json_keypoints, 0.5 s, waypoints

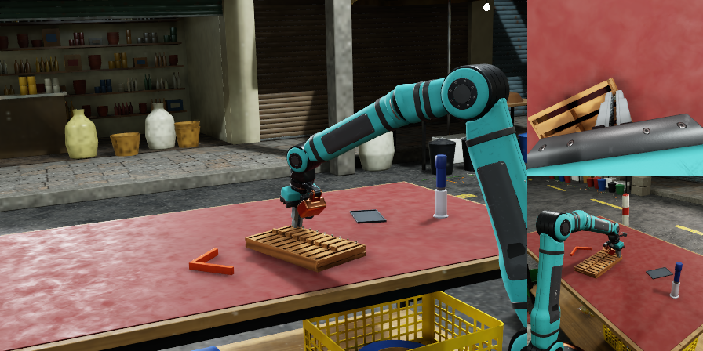R 809 155 45, 29 -3 -96, -10 -100 0, 6. Base. Camera -666 1140 532, 85 -50 -19, -52 -85 -5
{"arm": {"points": [774.2, 158.6, 159.4, 810.4, 167.8, 44.6, 807.8, 141.9, 44.6]}, "base": [0.0, 0.0, 0.000]}

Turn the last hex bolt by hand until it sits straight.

{"arm": {"points": [803.9, 155.2, 164.5, 815.0, 166.7, 45.0, 814.3, 143.2, 45.0]}, "base": [0.1, -0.2, 0.000]}
